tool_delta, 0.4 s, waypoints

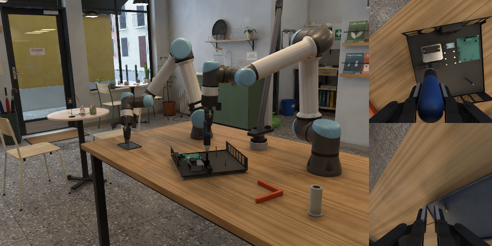R -360 521 1838, 1 90 -43, -1 43 90, 13. L 96 351 1433, -7 100 0, -3 0 100, 32. Camera 567, -1 22 97, 100 3 0

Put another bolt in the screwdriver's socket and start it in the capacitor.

L499501503501500500468
